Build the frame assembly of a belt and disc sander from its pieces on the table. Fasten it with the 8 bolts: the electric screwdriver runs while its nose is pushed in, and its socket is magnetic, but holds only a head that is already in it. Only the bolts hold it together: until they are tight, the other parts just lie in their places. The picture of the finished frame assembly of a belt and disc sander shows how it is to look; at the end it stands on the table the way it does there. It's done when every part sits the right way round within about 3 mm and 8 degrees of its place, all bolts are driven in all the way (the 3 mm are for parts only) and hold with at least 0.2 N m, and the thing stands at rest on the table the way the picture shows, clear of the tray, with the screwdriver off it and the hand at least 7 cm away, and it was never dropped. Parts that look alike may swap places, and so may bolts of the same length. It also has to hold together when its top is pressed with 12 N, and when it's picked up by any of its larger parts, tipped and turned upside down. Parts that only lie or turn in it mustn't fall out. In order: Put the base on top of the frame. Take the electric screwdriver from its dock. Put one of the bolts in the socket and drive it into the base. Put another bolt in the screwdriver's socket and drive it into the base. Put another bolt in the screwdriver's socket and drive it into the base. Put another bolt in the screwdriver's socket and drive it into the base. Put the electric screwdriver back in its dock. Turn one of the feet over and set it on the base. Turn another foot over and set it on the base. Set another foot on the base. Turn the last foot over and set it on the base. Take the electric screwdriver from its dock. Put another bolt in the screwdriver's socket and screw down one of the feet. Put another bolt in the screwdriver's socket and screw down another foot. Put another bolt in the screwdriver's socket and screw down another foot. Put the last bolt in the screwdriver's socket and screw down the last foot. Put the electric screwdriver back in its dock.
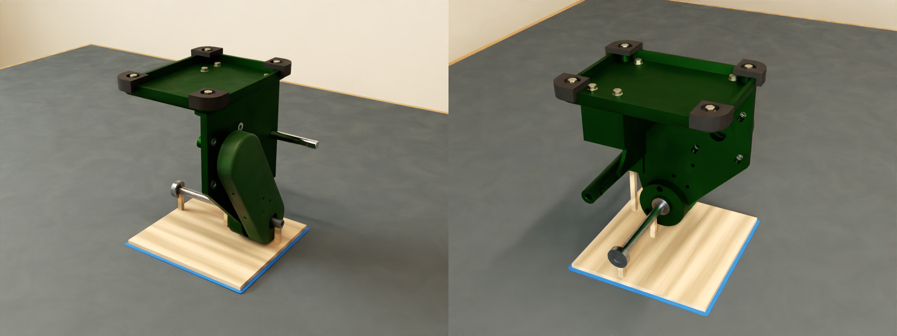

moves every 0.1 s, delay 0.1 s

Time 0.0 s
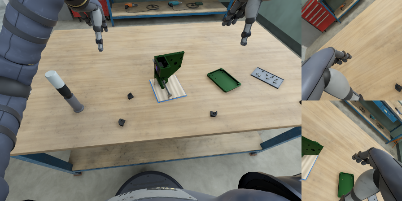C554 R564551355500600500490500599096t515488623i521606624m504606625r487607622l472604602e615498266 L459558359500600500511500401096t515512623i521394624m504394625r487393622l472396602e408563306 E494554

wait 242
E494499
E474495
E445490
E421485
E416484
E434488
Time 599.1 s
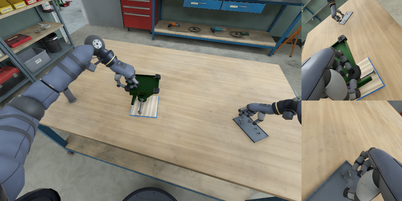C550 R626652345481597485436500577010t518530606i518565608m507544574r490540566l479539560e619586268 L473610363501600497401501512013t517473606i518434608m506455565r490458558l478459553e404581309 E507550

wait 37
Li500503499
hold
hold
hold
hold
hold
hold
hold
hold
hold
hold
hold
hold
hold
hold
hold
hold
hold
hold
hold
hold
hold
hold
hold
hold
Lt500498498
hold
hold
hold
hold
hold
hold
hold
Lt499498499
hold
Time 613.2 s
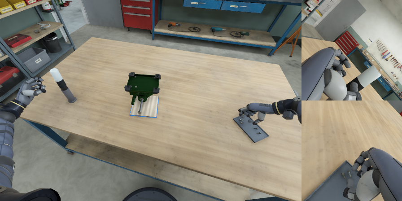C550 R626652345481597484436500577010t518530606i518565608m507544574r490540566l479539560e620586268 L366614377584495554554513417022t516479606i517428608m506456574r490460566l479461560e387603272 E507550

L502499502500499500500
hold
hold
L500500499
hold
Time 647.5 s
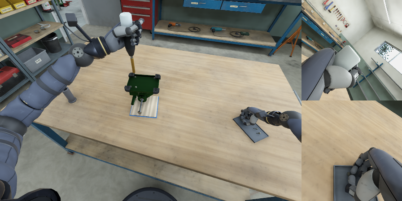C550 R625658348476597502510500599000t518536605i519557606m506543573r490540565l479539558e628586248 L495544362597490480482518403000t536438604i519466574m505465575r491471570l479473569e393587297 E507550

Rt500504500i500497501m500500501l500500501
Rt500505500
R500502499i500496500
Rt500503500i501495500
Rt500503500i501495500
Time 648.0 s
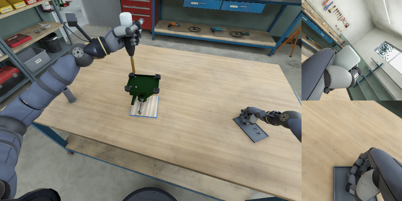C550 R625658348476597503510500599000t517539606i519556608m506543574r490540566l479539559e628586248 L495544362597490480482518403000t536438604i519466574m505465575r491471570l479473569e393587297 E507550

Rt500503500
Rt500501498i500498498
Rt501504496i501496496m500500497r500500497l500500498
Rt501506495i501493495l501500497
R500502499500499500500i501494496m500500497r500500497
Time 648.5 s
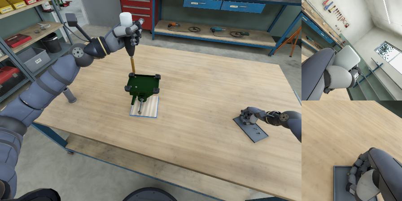C550 R625658348476597503510500599000t518540605i519554607m506543572r490540564l479539558e628586248 L495544362597490480482518403000t536438604i519466574m505465575r491471570l479473569e393587297 E507550

Rt501507497m500500497r500500497l501501497
Rm500500497
Rm500500497r500500497l500500498
Ri501493496m500500497r500501497l500500498
Rm500500497l500500498
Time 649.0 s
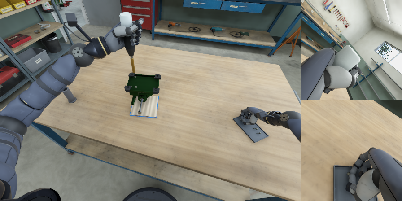C550 R625658348476597503509499600000t518540606i519554608m507544568r490541560l479540554e628586248 L495544362597490480482518403000t536438604i519466574m505465575r491471570l479473569e393587297 E507550

R500500499m500500497r500501497l500501498
R500498499m500500497l500501498
R500493500r500501498
R500488500m500501498l500501499
R500487499r500501499l500501499 L499499499
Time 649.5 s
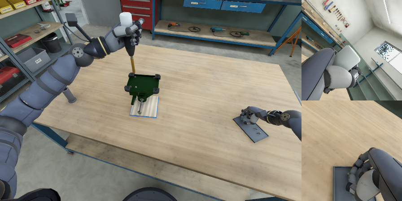C550 R625656348476597502509500600000t518540606i519554608m507544564r490542557l478541552e629585247 L495544362597490480482518403000t536438604i519466574m505465575r491471570l479473569e392587297 E507550

R500488499m500501499r500501499
R500492500
hold
hold
hold
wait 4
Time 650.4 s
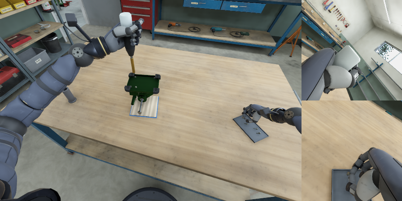C550 R625652348476597502509500600000t518540606i519554608m507545563r490543556l478542551e630583246 L495544362597490480482518403000t536438604i519466574m505465575r491471570l479473569e392587297 E507550

hold
hold
hold
hold
Li501490479
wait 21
Li501490478
hold
hold
hold
hold
hold
hold
hold
hold
hold
Rt501506497
R499499500500500501500t501507496i502492495 L500498499
R491490499498498505500t502512493i503488492e502494501 L503492498501500504500
R481481497496496509500t502513492i503487491 L507484495501501508500
R474477496496494513500t502514492i502486491 L513476490502501513500
R469478496495493515500 L519472486502500517500l499487476
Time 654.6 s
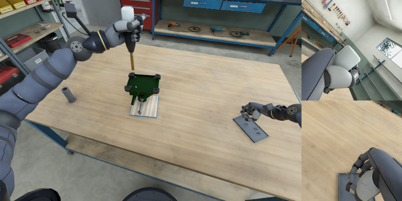C550 R619647347467594498505504600000t518540606i519553608m507545563r490543556l478542551e630581247 L498540361598498479479518404000t536438604i519466574m505465575r491471570l479473569e391581299 E507550

R467480497494492516500 L524475482502499519500e498445515
R466482498494492516500 L528482479503499519500
R465483498494493517500 L532490478502499516500
R465484497494493517500 L534497477502499512500l498487476
R464486497494492516500 L535505475501499504500
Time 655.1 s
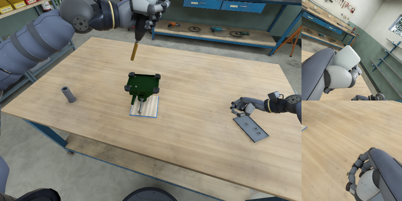C550 R597635345439577480486515598000t518540606i519553608m507545563r490543556l478542551e628584252 L515532349593530480475515404000t536438604i519466574m505465575r491471570l479473569e394554309 E507550

R463486498495492516500 L535511475499499496500
R462487498494493516500e490508514 L533516477498500489500
R462489497494493516500 L530519479499500485500
R462489497494492516500 L528523480499500483500
R462489497494492516500 L526525481498499483500
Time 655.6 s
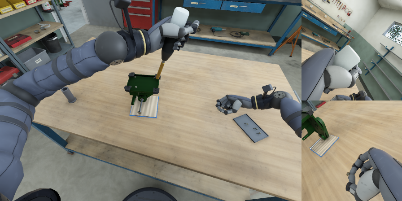C550 R578628343424555464469518593000t518540606i519553608m507545563r490543556l478542551e623588258 L531539337597512480478517404000t536438604i519466573m505465575r491471570l479473569e406569314 E507550

R462488497494493516500 L520521484498499486500i501490479
R462489496494493516500 L514516488499499490500
R462489495495493516500e484512513 L507509493500500495500t498489493r498487476
R461488495494493516500
R461487496494492516500
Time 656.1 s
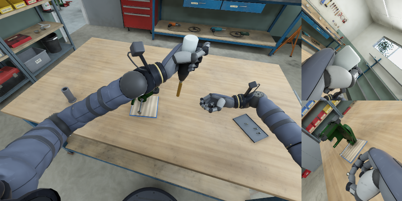C550 R556621340418526449451515586000t518540606i519553608m507545563r490543556l478542551e615596266 L540548331598491480482518403000t536437603i519466573m505465575r491472570l479473569e421599306 E507550

R462487496494492516500
R463486496495493516500
R463484495495493516500
R463483494494493516500
R464483494494493515500e478511509 Ll499487477
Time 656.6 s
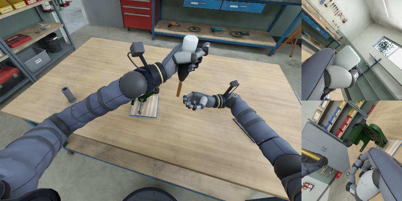C550 R533610337425491435434506575000t518540606i519553608m507545563r490543556l478542551e600605273 L540548331598492480482518403000t536437603i519466573m505465575r491472570l479473569e421599306 E507550

R470481494495494512500
R478479493497496508500
R486483493499499504500 Lr499487477
R493488494 Ll498487477
R498493497
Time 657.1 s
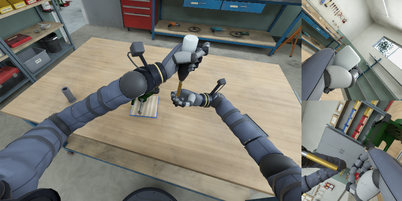C550 R523601334431479431429500571000t518540606i519553608m507545563r490543556l478542551e595608274 L540548331598492480482518403000t536437603i519466573m505465575r491472570l479473569e421599306 E507550

R500497500500500500500
Ll499487477
hold
hold
R500500499 Ll498487477
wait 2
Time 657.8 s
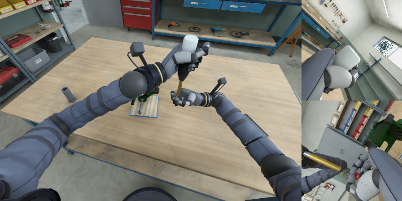C550 R523600334431479431429500571000t518540606i519553608m507545563r490543556l478542551e596608274 L540548331598492480482518403000t536437603i519466573m505465575r491472570l479473569e421599306 E507550

hold
hold
Li502490479
hold
hold
hold
Li501490479
hold
hold
hold
hold
Ll499487478
Lr498487477
hold
hold
hold
Ll498487478
hold
hold
Ll499487478
Ll498487478
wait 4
R500499500 Ll499487478
R501495501502500500500
R502492502503500500500 Lr499487477
R501492501
R500493499
R500494499
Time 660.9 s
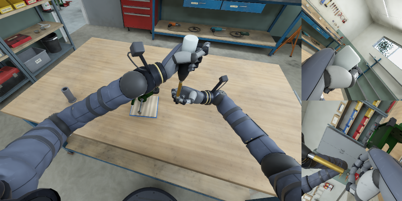C550 R523597334431480431429498571000t518540606i519553608m507545563r490543556l478542551e596607274 L540548331598492480482518403000t536437603i519466573m505465575r491472570l479473569e421599306 E507550

R500496499 Ll498487478
R500497500
Lr499487478
R499499500
hold
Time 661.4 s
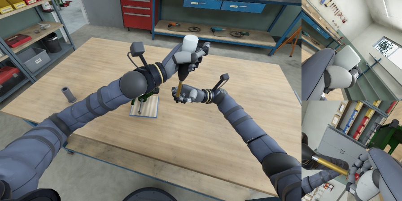C550 R523595334431480431429498571000t518540606i519553608m507545563r490543556l478542551e596607274 L540548331598492480482518403000t536437603i519466573m505465575r492471570l479473569e421599306 E507550

R499499498
hold
R501499499 Lr498487478
hold
R500499500
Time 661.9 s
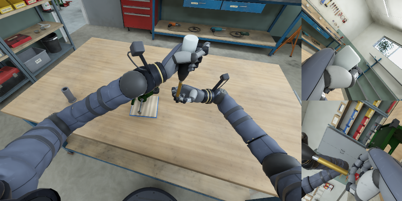C550 R523595334431480431429498571000t518540606i519553608m507545563r490543556l478542551e597607274 L540548331598492480482518403000t536437603i519466573m505465575r491471570l479473569e421599306 E507550

hold
R499499500
hold
R499499499
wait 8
R500499500500505500500 L501500501500495500500
R501498499500511500500e513503484 L502500504500489500500
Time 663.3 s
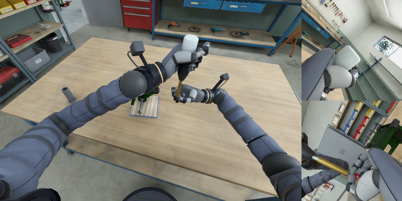C550 R523595334431480431429498571000t518540606i519553608m507545563r490543556l478542551e597607274 L540548331598492480482518403000t536437603i519466573m505465575r491471570l479473569e421599307 E507550

R501498498500514500500 L502499504500486500500
R501498497500516500500t503514491 L501499505500484500500e527520489
R501499498500516500500 L500500506500484500500m500492476
R501499498500516500500 L500500506500484499500
R501498498500516500500 L499500506501484500500
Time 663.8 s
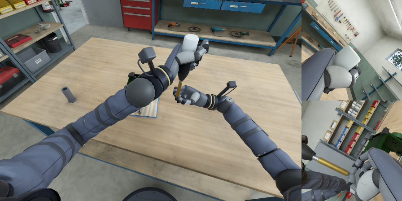C550 R523595335414480453452498588000t517540606i519553608m507545563r490543556l478542551e604610260 L540547336599492509510518402000t536437603i519466573m505465575r491472570l479473569e437611300 E507550

R501498498501515501500 L500500506501484500500m500492476e526510490
R500499499501515501500 L500500506500484500500
R499499499500516501500 L499500506500484500500r499487478
R499499498500516500500 L498500505501485500500
R500500497500515500500 L498499504501485500500
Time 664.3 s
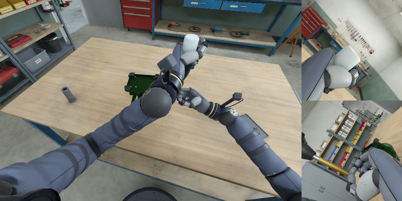C550 R523594335405479478478498597000t517540606i519553608m507545563r490543556l478542551e605613249 L539548340593492536537518409000t536437603i519466573m505466574r491472570l479473569e449615295 E507550

R500500498500510500500 L499499503500489500500
R501499500500504500500
hold
hold
hold
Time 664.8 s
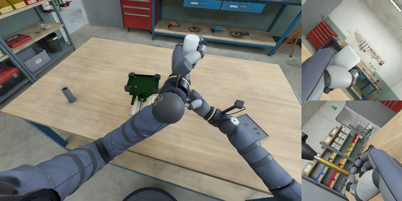C550 R523594335402480493493498600000t518540606i519553608m507545563r490543556l478542551e606615243 L538548342586491549550518415000t536437603i519466573m505466574r491472570l479473569e456617291 E507550

hold
L500499499
Ll499487478
hold
Lr498487478
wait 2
Ll498487478
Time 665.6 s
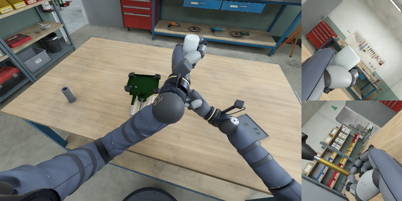C550 R523594335402479492493498600000t518540606i519553608m507545563r490543556l478542551e606615243 L538548342587491549550518415000t536437603i520466573m505466574r491472570l479473569e456617291 E507550

hold
hold
Ll499487478
Ll498487478
hold
hold
Li502490479
hold
Lr499487478
Ll499487478
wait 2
R500500499t502511494i502490493
Rt501504498i501496498
Rt500499500i500501500 Lm499490476l498487478
Rt500498500i500502500
R499500500t500496500i499504500
Rt500495500i499505500
Rt500494500i499507499m500499505r500500503l500498504
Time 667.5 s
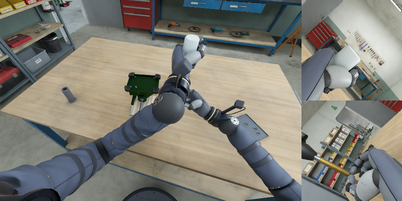C550 R523594335402479492493498600000t518538606i519555608m507545563r490543556l478542551e606615243 L538548342587491549550518415000t536437603i520466573m505467573r491472570l479473569e456617291 E507550

Ri499505500m500498507r500499504l500499503 Lm500490477
Rm500498508r500498507l501498506
Ri500501500m500500506r500499504l501500503
Rm500501504r499501504l500500503
Rm500500502r500500502l500500502
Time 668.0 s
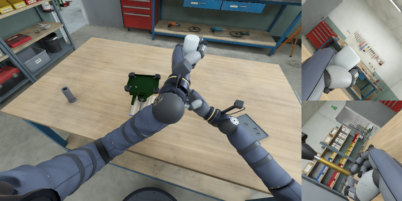C550 R523594335402479492493498600005t518533606i518562608m507543572r490541562l479540557e605615243 L538548342587491549550518415000t536437603i520466573m505467574r491472570l479473569e456617291 E507550

R500500499m499500502r500500502
R503503499
R506507500r500499501l500500501 L499499500e498497505
R509513502r500499501 L496499503e492495509
R511517505501500498500t500499500i500501500 L491499508e486494511
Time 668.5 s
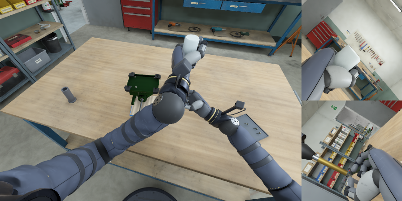C550 R524596335402480492493498600005t518532606i518562608m506543574r490541565l478540558e605615243 L538548342587491549550518415000t536437603i520466573m505467574r491472570l479473569e456616292 E507550

R506515516501499493500r500500501l501499501 L480499520e471488518
R499510527502498488500r500500501 L469498530e457484522
R493506535502497485500 L463498537r498487479
R489503537502497483500e505477546 L463497537499500501500
R487499536503497483500 L464496536
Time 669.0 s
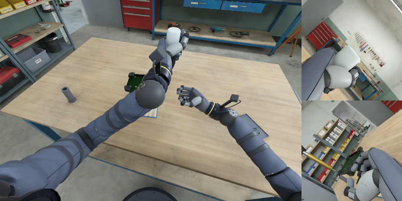C550 R526603346401495489489496599006t518532606i518563608m506543574r490540566l479539560e605612253 L526547355587491549550518415000t536437603i520466573m505467573r491472570l479473569e439611300 E507550

R487497536503497483500 L464496535499500500500
R485495536503497482500 L464498535m500490477
R483493536503497482500e492467545 L464500535499500501500i501490480
R482493535502497483500 L464503535
R483492535502497483500 L465505534
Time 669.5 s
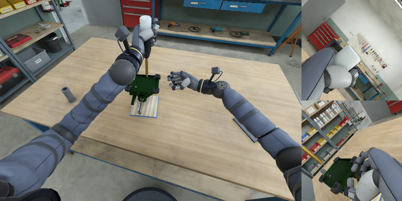C550 R518603366405528483481496598006t518532606i518563608m506543574r490540566l479539560e603597279 L506547375587491549550517415000t536437603i519466573m505467573r491472570l479473569e422605301 E507550

R482492534503497483500 L467508532e475488498
R481493534503497482500 L469512529499499501500
R481494535503497482500 L478516519
R482494534503498484500 L489517509499500500500
R486495527503498487500 L497514503
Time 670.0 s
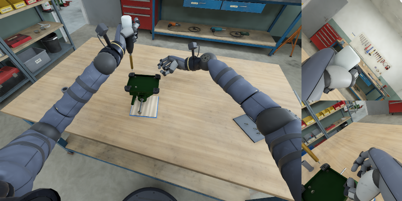C550 R508601388423560479473499596006t518532606i518563608m506543574r490540566l479539560e582577303 L489554392587492549550516415000t536437603i519466573m505467573r491472569l479473568e411602298 E507550

R492497518502498490500 L500509500
R497499509
R499499502 L501500499
R500499499501501500500 L501499499i502490480
Lr499486479
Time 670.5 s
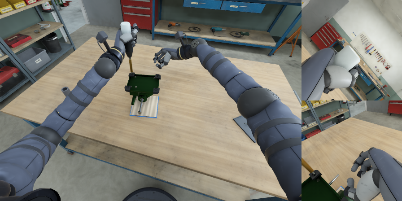C550 R504600395431569478470500596006t518532606i518563608m506543574r490540566l479539560e573571308 L489558392587492549550516415000t536437603i519466573m505467573r491472569l479473568e411604297 E507550

hold
hold
hold
Lm500490478
hold
hold
hold
hold
hold
Ll499487479
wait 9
Lm500490479
Ll498487479
hold
hold
hold
Lr498486479
hold
hold
hold
hold
hold
L500499499
L499500499i502490479
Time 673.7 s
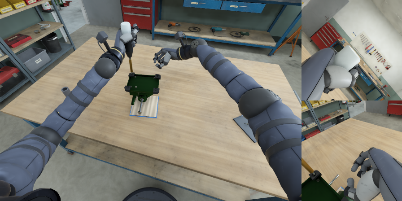C550 R504600395430569479471500596006t518532606i518563608m506543574r490540566l479539560e574572307 L489558392587492549550516415000t536437603i519466573m505467573r491472569l479472569e411604297 E507550

L498502499r498486480
hold
L499500500
L500500500
L500501499
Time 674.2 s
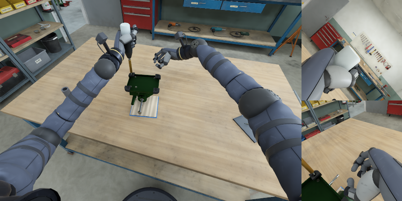C550 R504600395430569479471500596006t518532606i518563608m506543574r490540566l479539560e574572307 L488559392587492549550516415000t536437603i519466573m505467573r491472570l479472569e411605296 E507550

L500501499m500489479
hold
hold
R500500500 Lr499486480
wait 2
Ll498487478
